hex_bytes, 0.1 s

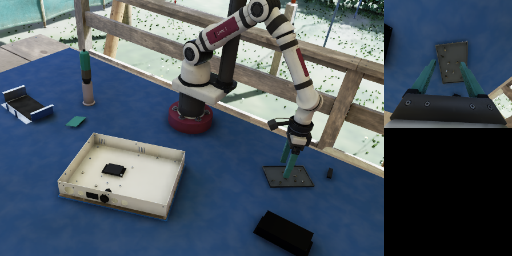R 362 708 814, -3 100 -1, 9 2 100, 62. Camera 768, 6 58 81, 100 -9 0

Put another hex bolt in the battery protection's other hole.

7BB83A8517F47DE7653A4
